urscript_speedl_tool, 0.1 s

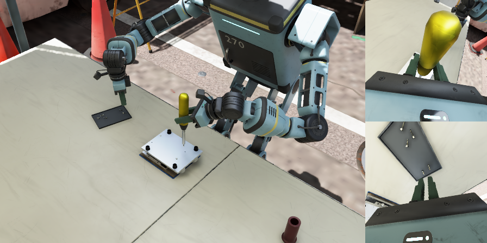R -247 1074 1325, 9 99 -5, -17 7 98, 11. L -2 928 1059, -80 51 31, 36 0 93, 35. Base. Camera 1136, 0 67 74, 100 0 0

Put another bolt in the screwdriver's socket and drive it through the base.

speedl(in_tool([0.018, 0.024, 0.056, -0.12, 0.18, -0.13]), a=5) # right
rq_move(230) # right
speedl(in_tool([-0.044, -0.016, 0.008, 0.00, 0.00, 0.00]), a=5) # left
rq_move(196) # left
set_base([0.000, 0.000, 0.00])
